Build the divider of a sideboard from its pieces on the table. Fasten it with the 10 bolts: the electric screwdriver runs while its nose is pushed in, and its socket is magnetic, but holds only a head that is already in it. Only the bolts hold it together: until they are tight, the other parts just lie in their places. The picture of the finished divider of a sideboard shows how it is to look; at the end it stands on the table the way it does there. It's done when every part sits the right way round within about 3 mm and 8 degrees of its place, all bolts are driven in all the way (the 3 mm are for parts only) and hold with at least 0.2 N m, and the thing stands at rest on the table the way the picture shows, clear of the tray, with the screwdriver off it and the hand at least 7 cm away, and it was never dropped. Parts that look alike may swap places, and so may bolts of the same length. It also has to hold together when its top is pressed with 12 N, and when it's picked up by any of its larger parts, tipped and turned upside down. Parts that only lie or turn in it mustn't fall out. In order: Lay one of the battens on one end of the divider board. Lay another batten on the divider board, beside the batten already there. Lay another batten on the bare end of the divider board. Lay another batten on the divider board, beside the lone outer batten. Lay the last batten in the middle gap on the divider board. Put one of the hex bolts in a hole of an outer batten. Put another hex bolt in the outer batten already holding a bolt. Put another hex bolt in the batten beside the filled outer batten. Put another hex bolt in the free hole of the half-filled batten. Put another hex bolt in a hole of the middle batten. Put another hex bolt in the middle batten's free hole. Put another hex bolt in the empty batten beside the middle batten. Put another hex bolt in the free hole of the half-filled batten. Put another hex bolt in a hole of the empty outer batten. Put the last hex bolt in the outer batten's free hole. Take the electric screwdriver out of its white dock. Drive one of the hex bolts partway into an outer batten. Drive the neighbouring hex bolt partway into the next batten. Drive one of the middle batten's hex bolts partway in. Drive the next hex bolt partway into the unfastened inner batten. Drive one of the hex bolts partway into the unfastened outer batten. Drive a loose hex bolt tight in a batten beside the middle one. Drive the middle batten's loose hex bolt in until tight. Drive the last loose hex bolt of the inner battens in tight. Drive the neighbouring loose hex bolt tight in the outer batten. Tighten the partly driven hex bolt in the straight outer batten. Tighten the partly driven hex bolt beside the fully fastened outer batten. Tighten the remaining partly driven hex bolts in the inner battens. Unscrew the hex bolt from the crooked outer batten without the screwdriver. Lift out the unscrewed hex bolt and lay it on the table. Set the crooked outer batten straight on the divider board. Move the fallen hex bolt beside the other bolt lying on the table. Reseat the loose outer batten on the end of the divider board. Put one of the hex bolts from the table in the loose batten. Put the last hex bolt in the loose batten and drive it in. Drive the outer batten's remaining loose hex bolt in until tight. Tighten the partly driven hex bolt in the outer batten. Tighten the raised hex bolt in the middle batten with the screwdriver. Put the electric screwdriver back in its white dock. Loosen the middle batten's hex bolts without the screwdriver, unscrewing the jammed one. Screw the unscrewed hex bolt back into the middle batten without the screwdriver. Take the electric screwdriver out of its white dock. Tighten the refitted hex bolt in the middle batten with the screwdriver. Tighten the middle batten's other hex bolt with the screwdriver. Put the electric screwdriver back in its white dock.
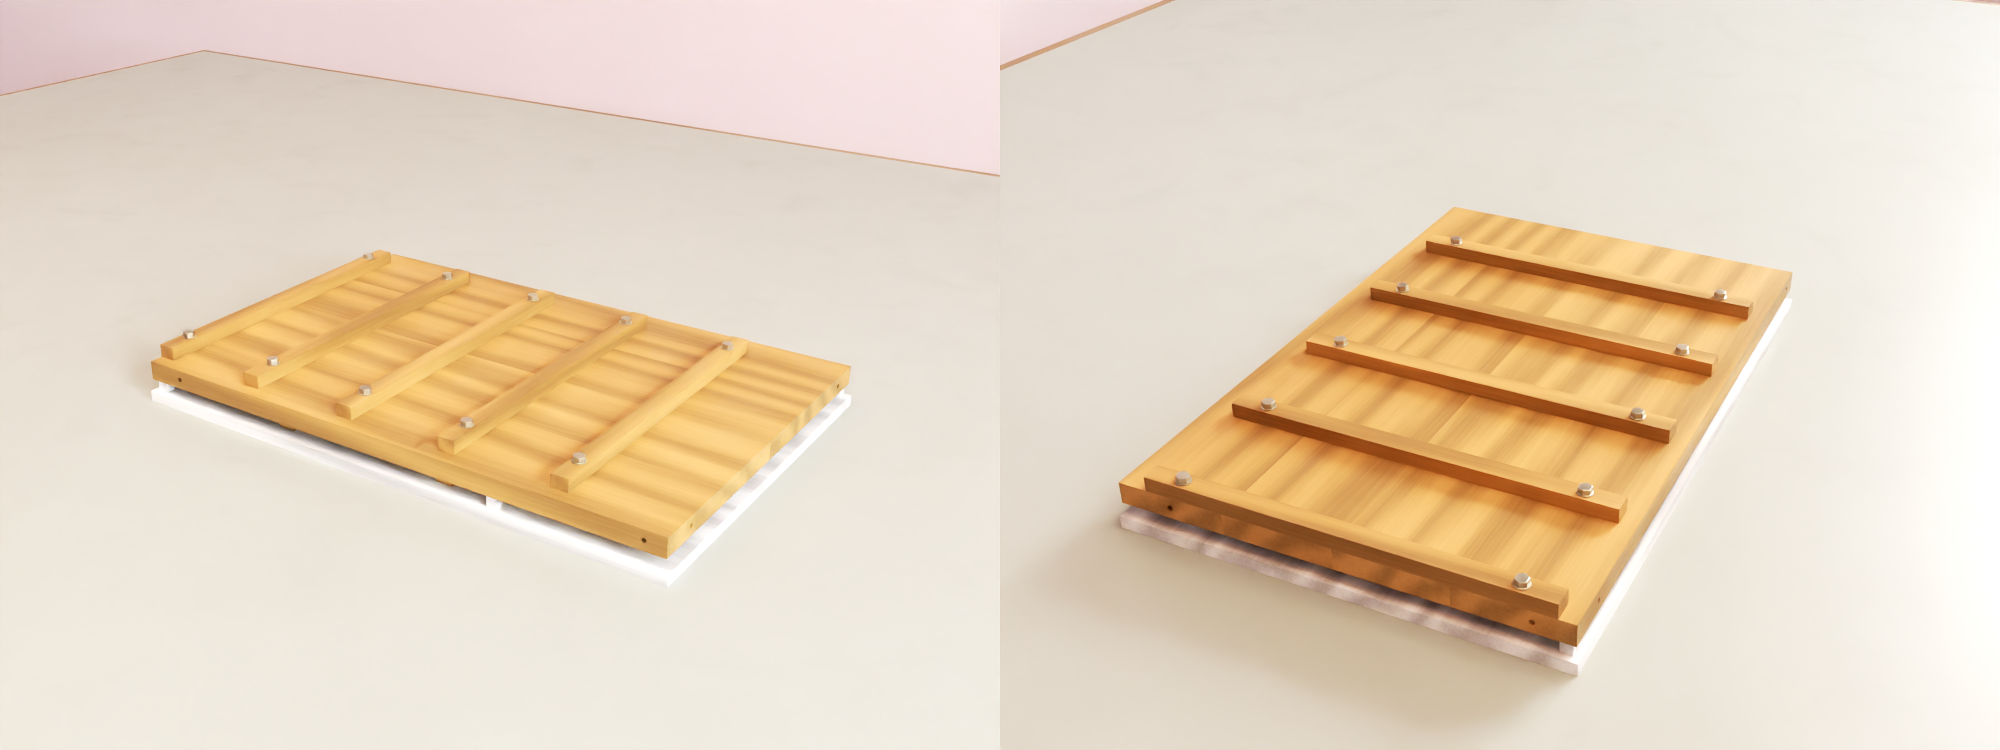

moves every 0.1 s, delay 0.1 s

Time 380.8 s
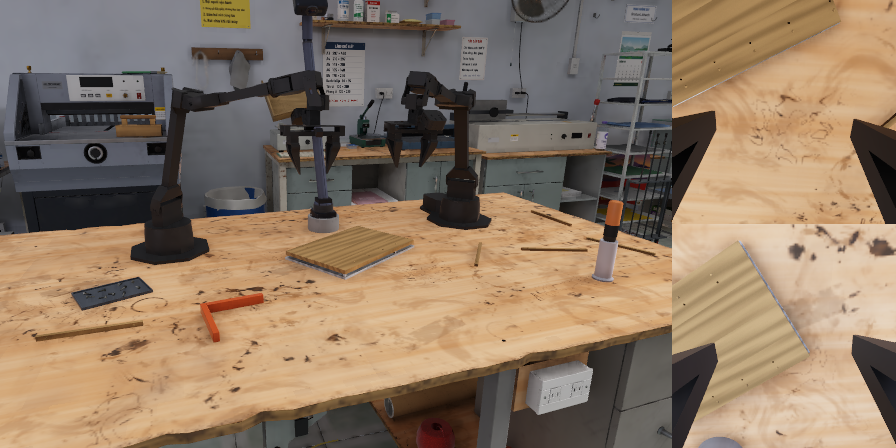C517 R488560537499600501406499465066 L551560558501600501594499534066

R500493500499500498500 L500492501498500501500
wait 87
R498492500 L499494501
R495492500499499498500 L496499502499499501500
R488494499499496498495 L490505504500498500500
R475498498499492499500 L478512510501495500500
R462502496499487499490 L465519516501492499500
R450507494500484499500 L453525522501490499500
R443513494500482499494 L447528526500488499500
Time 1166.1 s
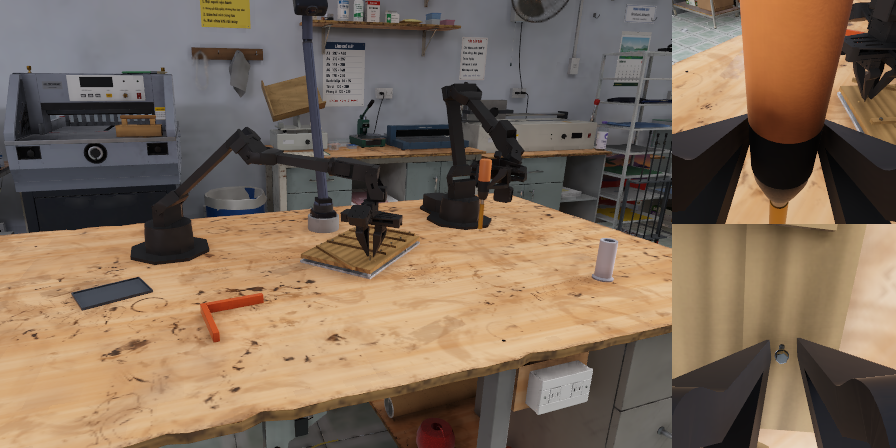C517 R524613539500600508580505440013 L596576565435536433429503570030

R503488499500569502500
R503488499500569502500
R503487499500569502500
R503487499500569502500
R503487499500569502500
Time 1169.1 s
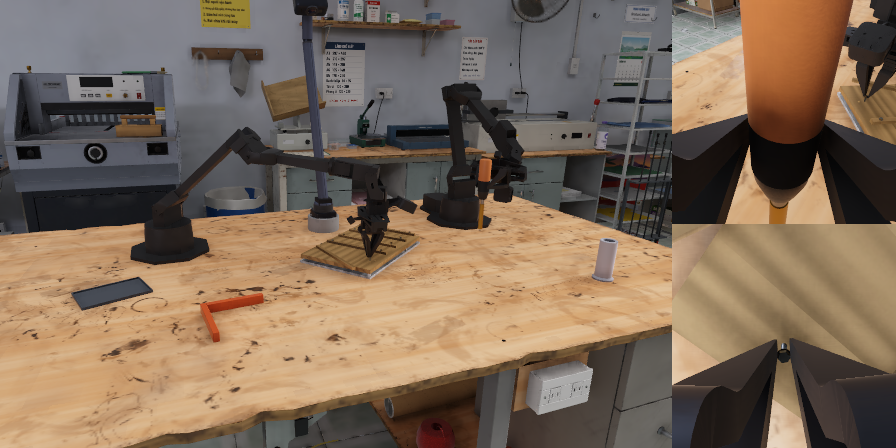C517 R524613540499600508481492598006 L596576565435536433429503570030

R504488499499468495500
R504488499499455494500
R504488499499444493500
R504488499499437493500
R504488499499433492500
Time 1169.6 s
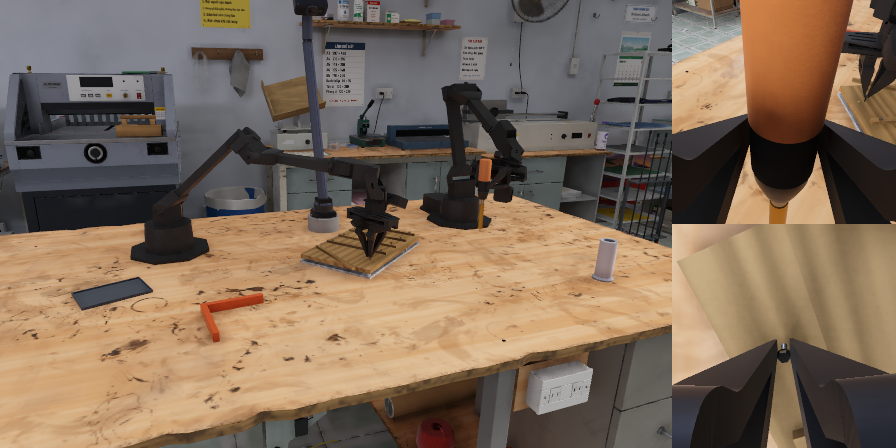C517 R524613540499600508431494572006 L596576565435536433429503570030

R504488499499432492500
R504488499499431492500
R504488499499432492500
R504488499499432492500
R504488499499432492500
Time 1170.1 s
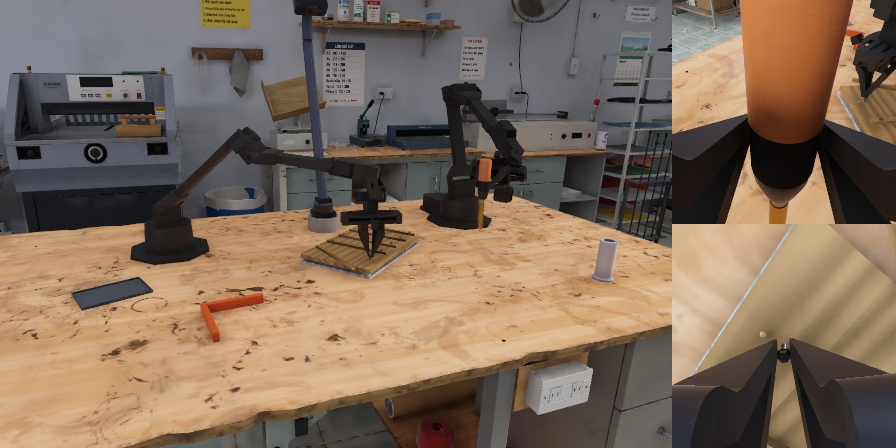C517 R524613540499600508402501480006 L596576565435536433429503570030

R504488499499431492500
R504488499499431492500
R504488499499431491500
R505488499499431491500
R505488499499432491500
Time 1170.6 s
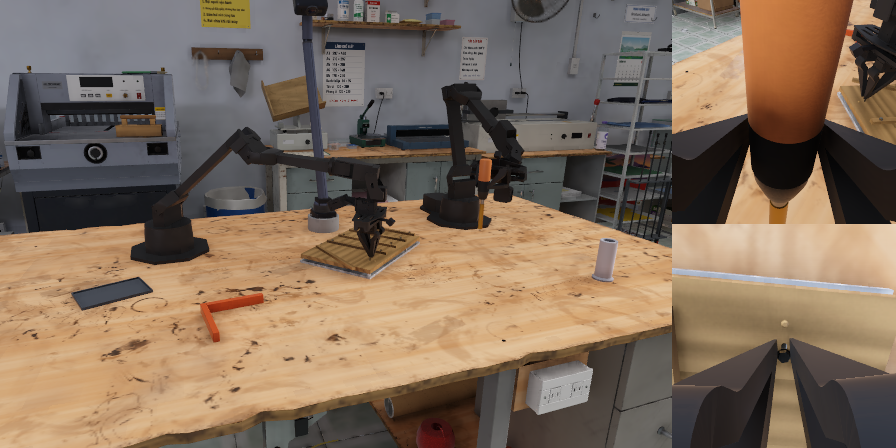C517 R524613540499600508467507406006 L596576565435536433429503570030

R505488499499432491500
R505488499499432491500
R505488499499432491500
R505488499499431491500
R505488499499431491500
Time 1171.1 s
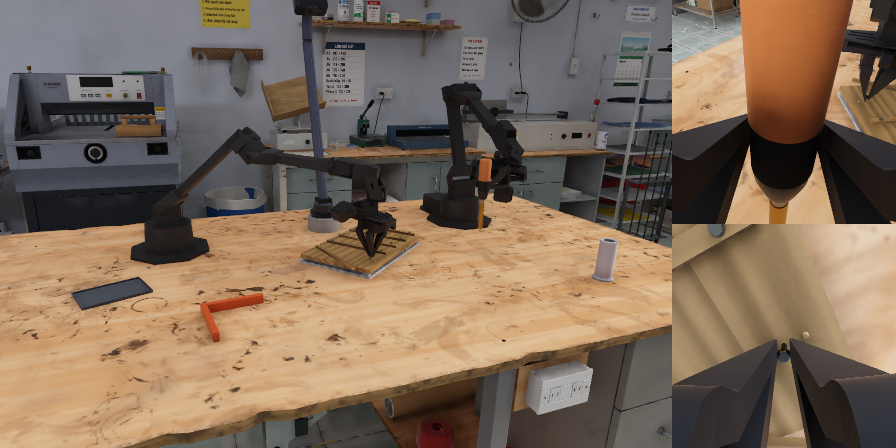C517 R524613540499600508563507423006 L596576565435536433429503570030

R505488499499432492500
R505488499499432492500
R505488499499432492500
R505488499499431492500
R505489499499435492500
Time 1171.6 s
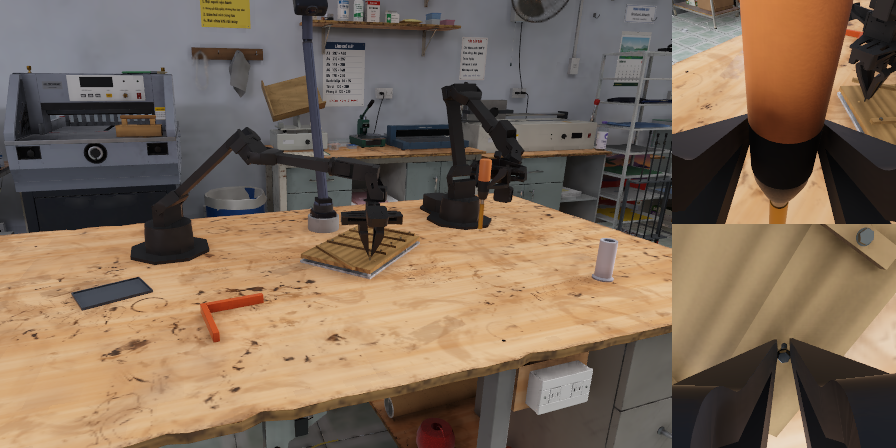C517 R524613540499600508599500513006 L596576565435536433429503570030

R504489499499440492500
R504489499499451493500
R504489499499463494500
R504489499499478495500
hold
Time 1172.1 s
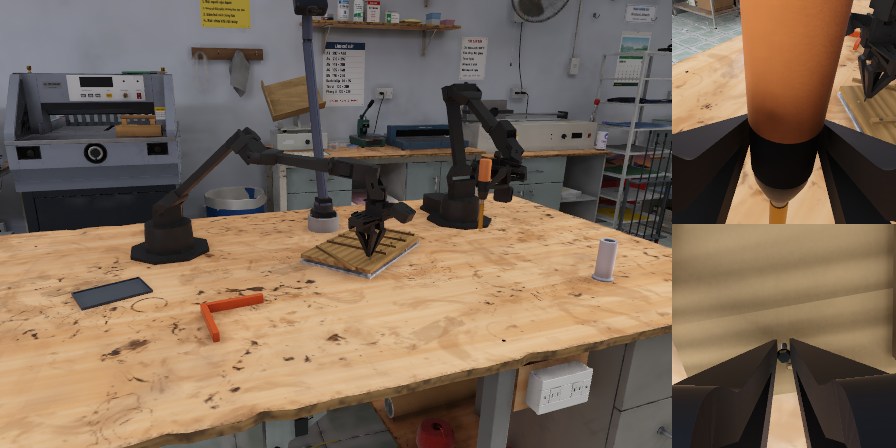C517 R524613540499600508562494578006 L596576565435536433429503570030

hold
hold
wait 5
R504489499499500497514
R504489499499500497507
hold
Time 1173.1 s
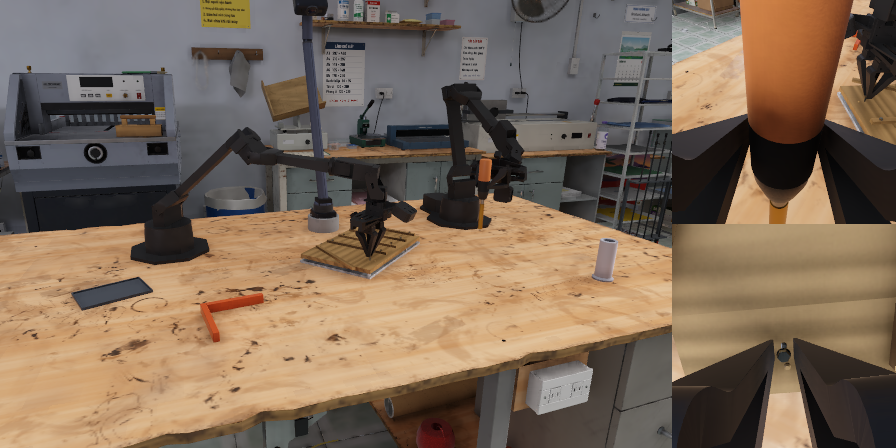C517 R524613539499600508558494581014 L596576565435536433429503570030

hold
R504488500499504497500
R504489500499512498500
R504489500499524499500
R504489500500538500500
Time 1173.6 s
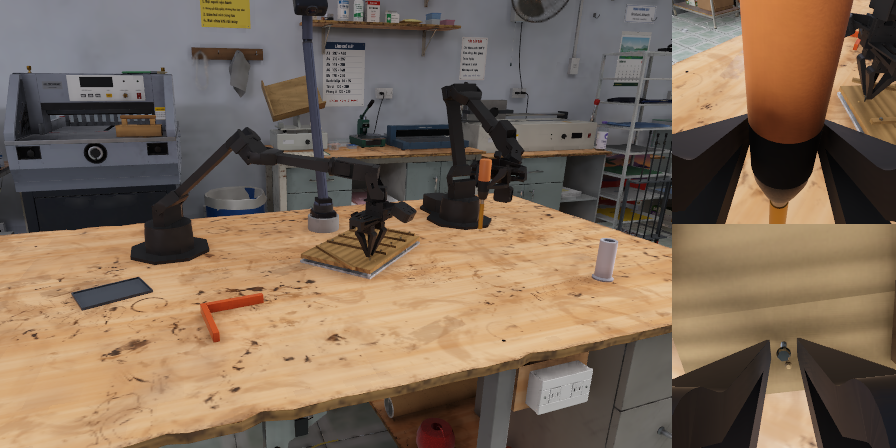C517 R524613539499600508567495574013 L596576565435536433429503570030

R504489500500550501500
R504489500500560501500
R503489500500565502500
R503489500500568502500
R503488500500568502500
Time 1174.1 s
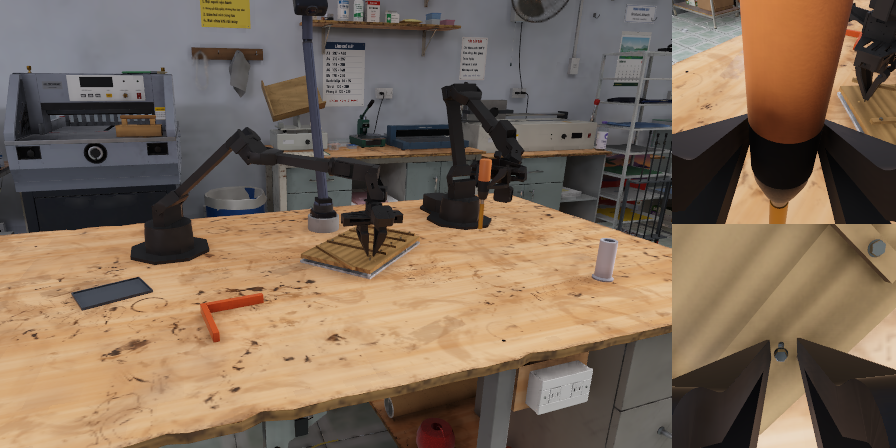C517 R525613539500600508600500507013 L596576565435536433429503570030

R503488500500568502500
R503487500500568502500
R503487500500569502500
R503487500500568502500
R503487500500569502500
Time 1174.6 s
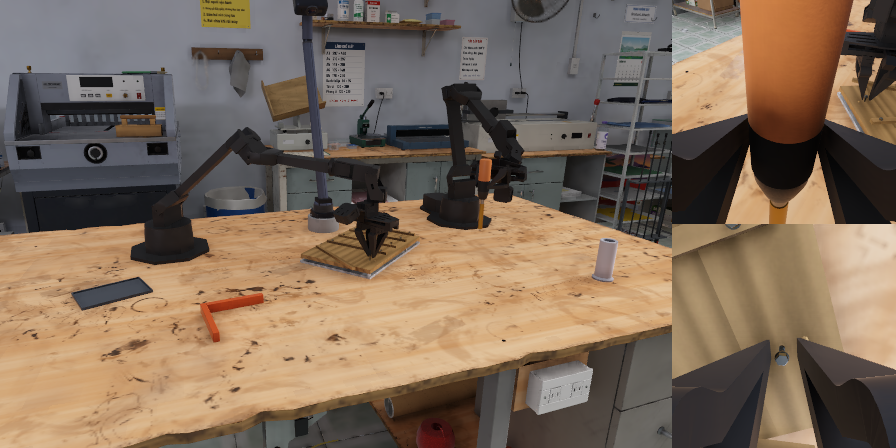C517 R524613539500600508549507413013 L596576565435536433429503570030

R503486500500568502500
R504486500500568502500
R504486500499568502500
R504486500499568502500
R504486500499569502500
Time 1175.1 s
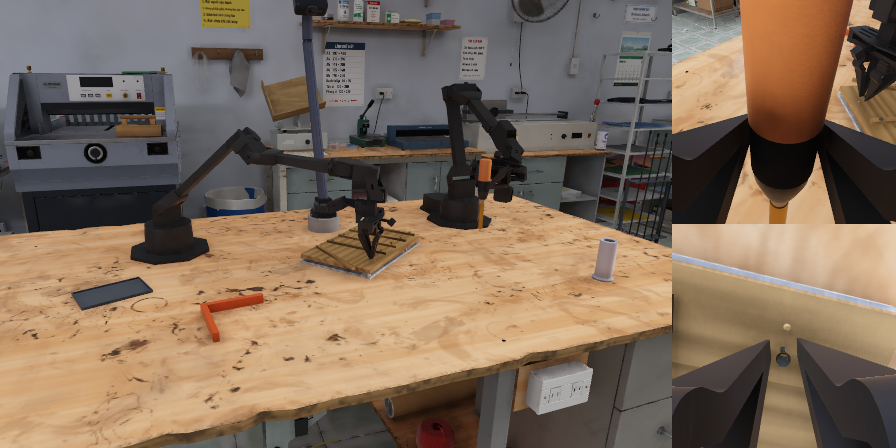C517 R524614539499600507460507408013 L596576565435536433429503570030

R504486500500568502500
R504486500500568502500
R504486500500568502500
R504486500500569502500
R505486500500568502500
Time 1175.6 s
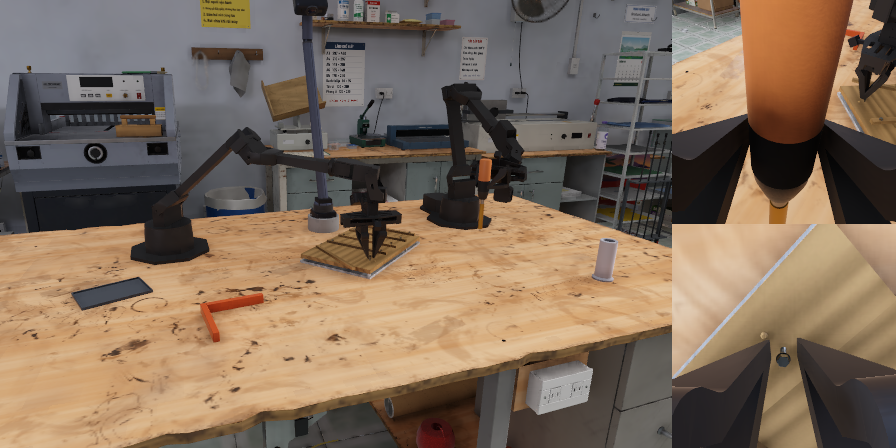C517 R524613539499600507401500486013 L596576565435536433429503570030

R505486500500568502500
R505487500499568502500
R504488500500567502500
R504488500500562502500
R504488500500554501500
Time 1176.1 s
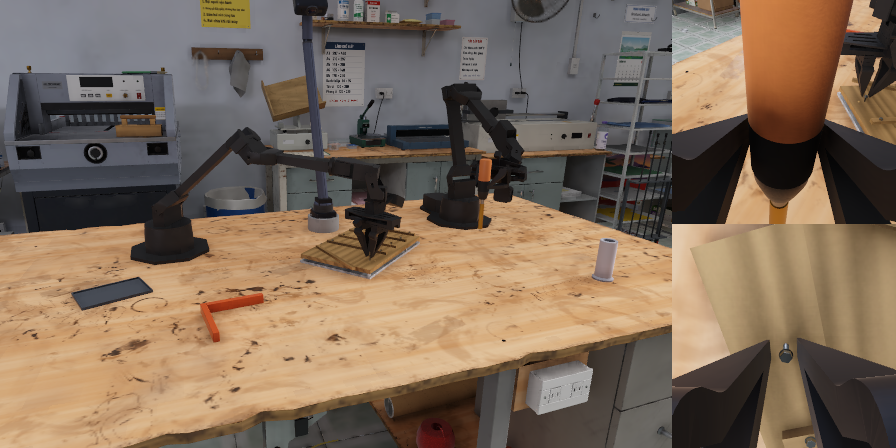C517 R524613539499600507436494577013 L596576565435536433429503570030

R504488500500543500500
R504488500499530499500
hold
hold
hold
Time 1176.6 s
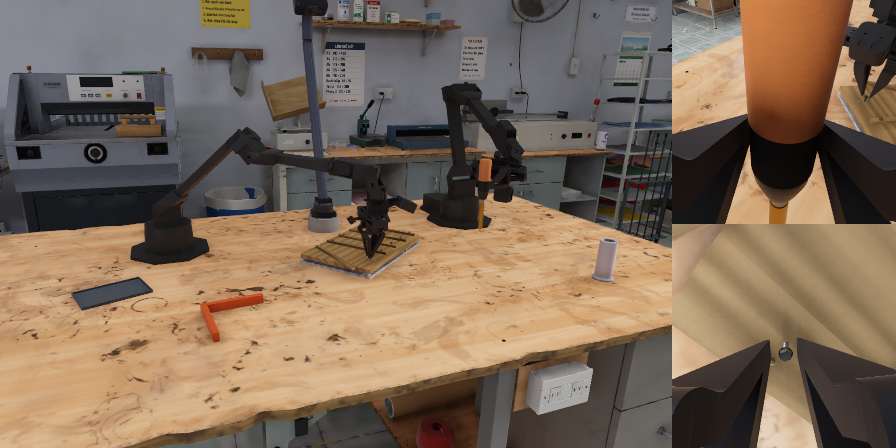C517 R524613539499600507482493598013 L596576565435536433429503570030

R503488500
R503488500500501497487
hold
R503488500
hold
R503488499499496497500
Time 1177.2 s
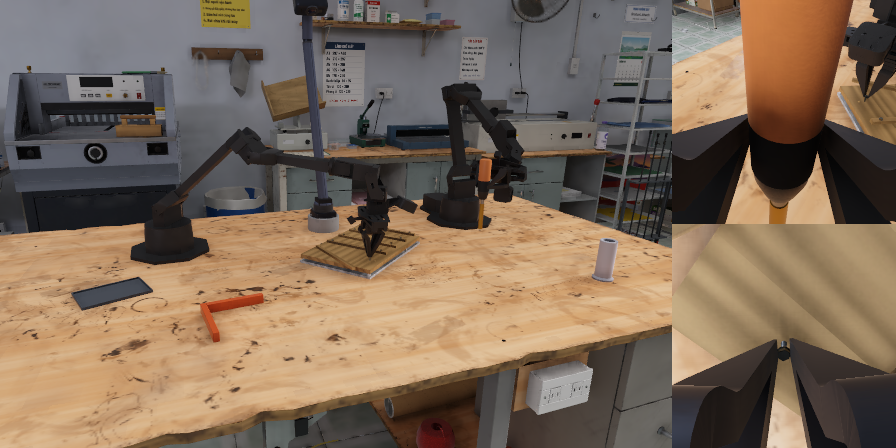C517 R525613540500600508482492598006 L596576565435536433429503570030

R503488499499488497500
R503488499499475496500
R503488499499462495500
R503488499499450494500
R503488499499440493500
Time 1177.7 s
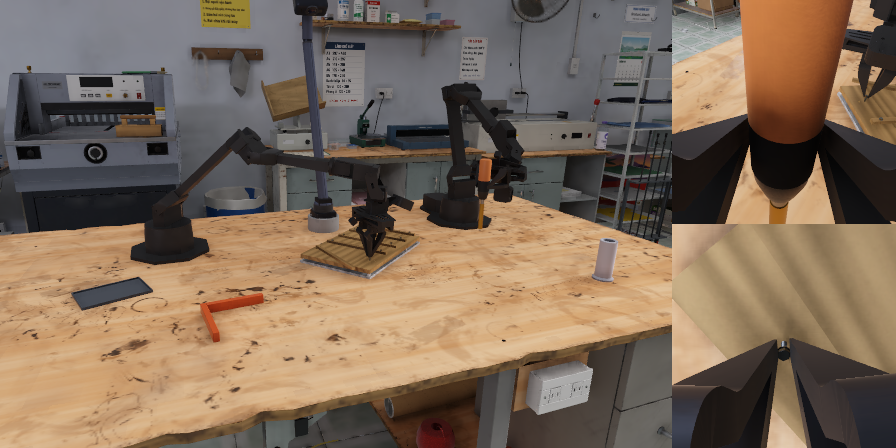C517 R524613540499600508453493588006 L596576565435536433429503570030

R503488499499434492500
R503488498498432492500
R504488498498432492500
R504488498498432492500
R504488498499431492500
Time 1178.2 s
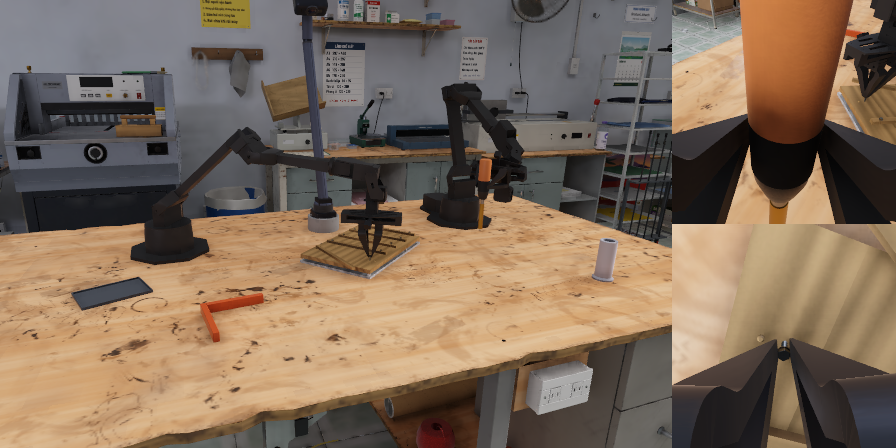C517 R524613540499600508400499500006 L596576565435536433429503570030

R504488498499431492500
R504488498499431491500
R505488498499431491500
R505488498499432491500
R505488498499432491500
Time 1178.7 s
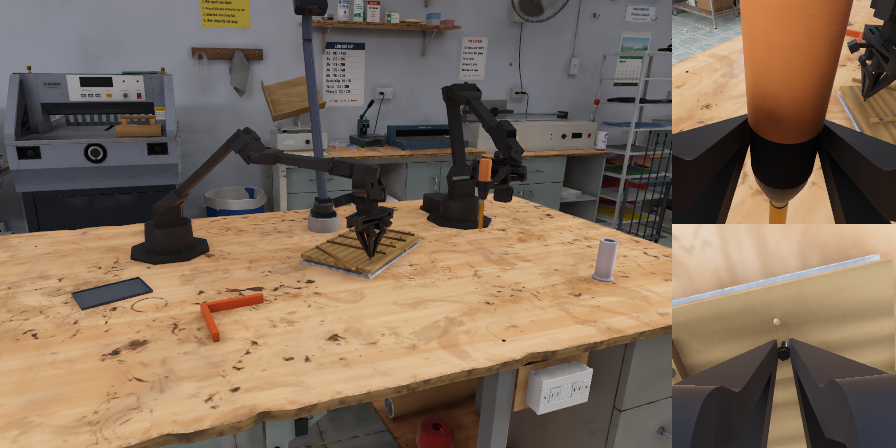C517 R524613540499600508448506415006 L596576565435536433429503570030

R505488498499432491500
R505488499499431491500
R505488499499431491500
R505488499499431491500
R505488499499432491500
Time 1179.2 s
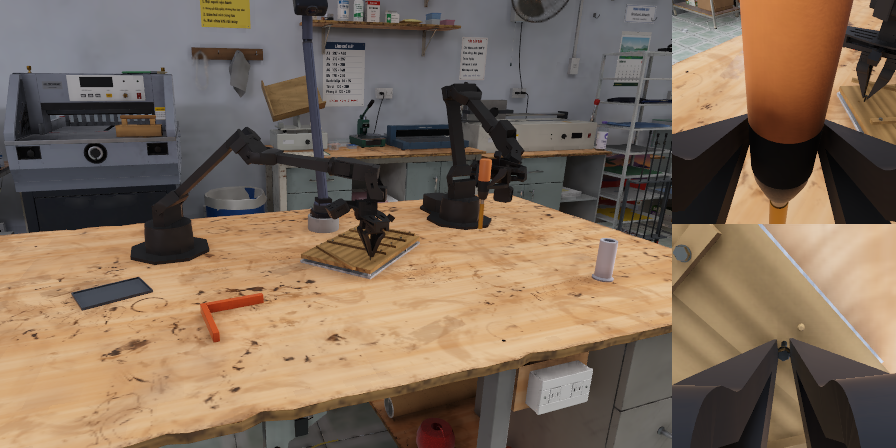C517 R524613539499600508537508407006 L596576565435536433429503570030

R505488500499432491500
R505488500499432491500
R505488500499432492500
R505488500499431492500
R504489501499431492500
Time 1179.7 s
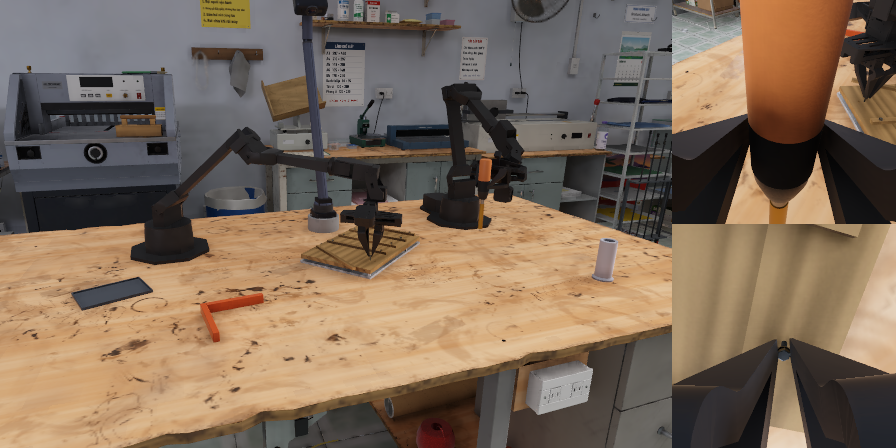C517 R524613539499600508598502483006 L596576565435536433429503570030

R504489501499433492500
R504489501499437493500
R504489501499445493500
R503489500499457494500
R503489500499470495500
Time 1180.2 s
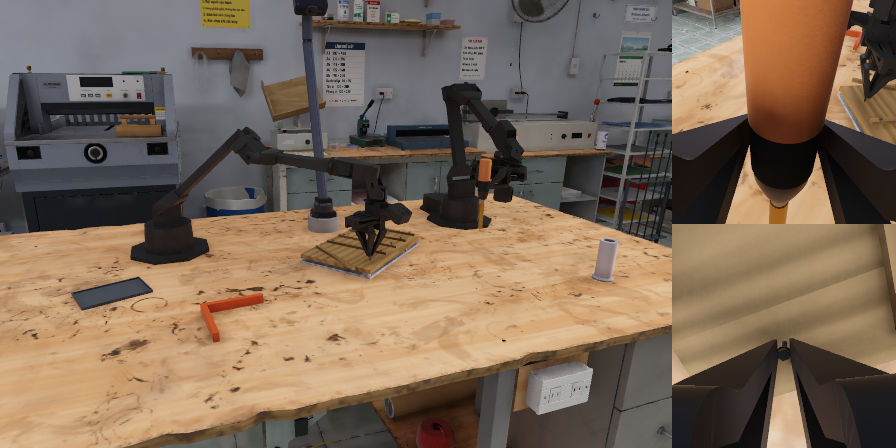C517 R524613539500600507573495568006 L596576565435536433429503570030

hold
R503489500500493497500
hold
hold
hold
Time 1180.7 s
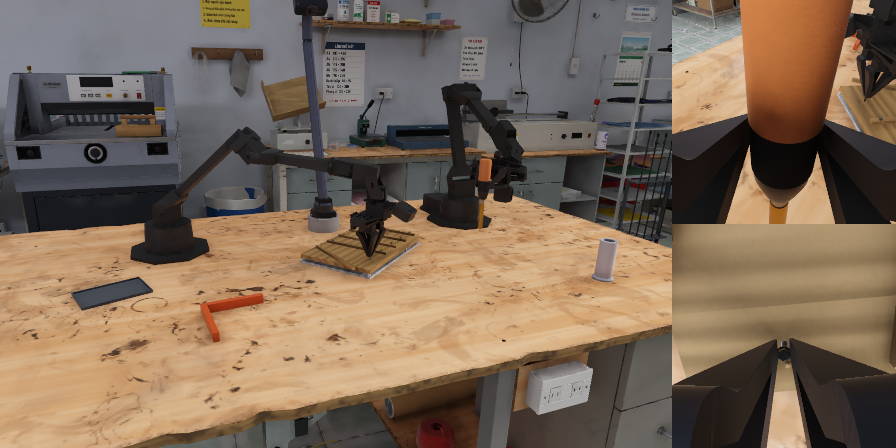C517 R524613539500600508558494581006 L596576565435536433429503570030

hold
hold
hold
R503489500499500498514
R503489500499500498507
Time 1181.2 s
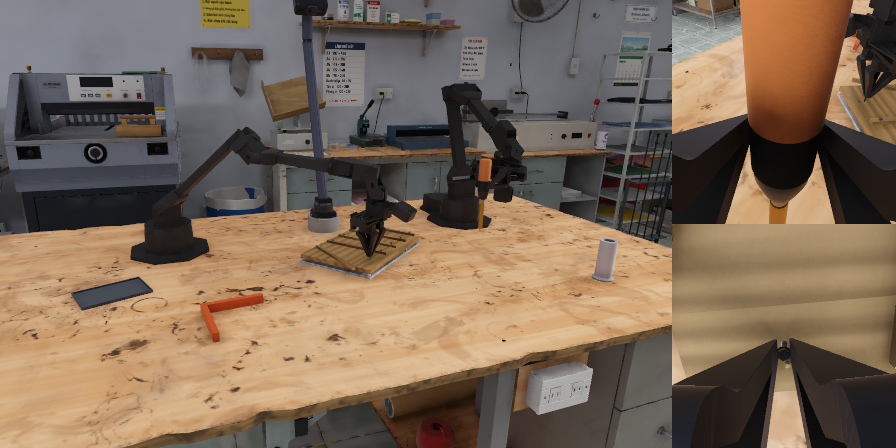C517 R524613539500600508558494581006 L596576565435536433429503570030

hold
hold
hold
hold
hold
